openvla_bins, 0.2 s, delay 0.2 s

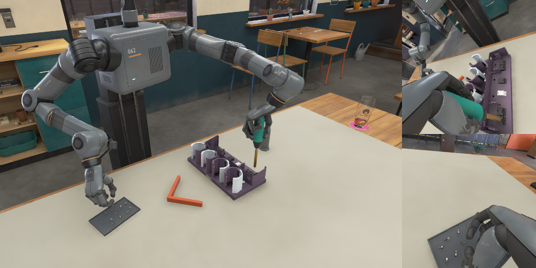R -308 230 953, 40 73 55, -9 64 -77, 3, tips 17 32 107, 25 60 109, 6 44 75, -13 41 66. L 213 4 1012, 10 92 39, 97 0 -24, 28, tips 17 -25 123, 26 -71 125, 6 -69 124, -14 -43 56. Base. Camera 731, -1 -86 -51

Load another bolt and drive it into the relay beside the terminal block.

124 133 129 126 127 135 7 128 128 128 128 128 128 128 128 128 128 128 128 128 129 128 128 126 128 33 128 128 128 128 128 128 128 128 128 128 128 128 128 128 128
